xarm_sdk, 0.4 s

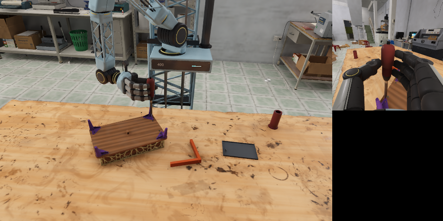R 486 -78 225, 51 86 1, 86 -51 -1, 28, tips 0 -28 176, 30 24 178, 0 24 178, -30 22 178. Camera 1359 60 702, -83 -6 -56, -8 100 2
arm.set_servo_cartesian([486.5, -78.1, 225.0, -35.0, -89.1, -85.6])
arm.set_gripper_position(158)
arm.move_thumb(0.0, -27.5, 175.8)
arm.move_index(30.3, 24.4, 178.1)
arm.move_middle(0.0, 24.1, 178.2)
arm.move_ring(-30.3, 21.7, 177.8)

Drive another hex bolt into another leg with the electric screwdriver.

arm.set_servo_cartesian([485.1, -81.5, 216.7, -23.3, -88.9, -96.9])
arm.set_gripper_position(77)
arm.move_thumb(0.0, -4.7, 166.9)
arm.move_index(30.3, 9.5, 173.1)
arm.move_middle(0.0, 12.1, 174.3)
arm.move_ring(-30.3, 12.5, 174.8)
